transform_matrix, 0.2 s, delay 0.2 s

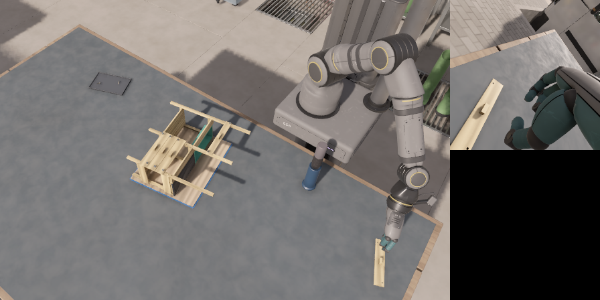R 348 394 102, 0 0 -100, 98 22 0, 16, tips 14 19 90, 14 59 92, 5 36 62. Base. Camera 984 296 1138, -48 -35 -81, -61 80 1
matrix: -0.218 0.976 -0.002 0.348 0.976 0.218 0.000 0.394 0.001 -0.002 -1.000 0.102; gripper: 0.016; thumb: 0.014 0.019 0.090; index: 0.014 0.059 0.092; middle: 0.005 0.036 0.062
base: 0.000 0.000 0.000

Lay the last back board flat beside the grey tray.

matrix: -0.244 0.970 0.004 0.352 0.970 0.244 -0.007 0.403 -0.008 0.002 -1.000 0.083; index: 0.014 0.059 0.091
